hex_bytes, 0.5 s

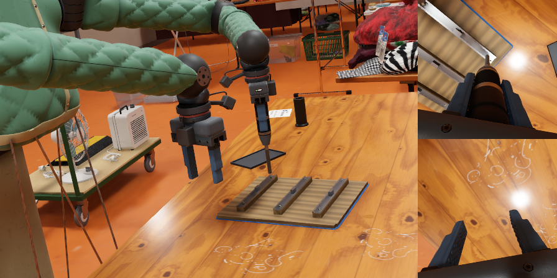R -75 434 1204, 0 100 0, 74 0 -67, 60. L 75 459 1597, 0 100 0, 4 0 100, 35. Camera 635, -4 29 96, 99 15 0

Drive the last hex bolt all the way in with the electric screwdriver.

800800800800800800751802800868800800800FFF
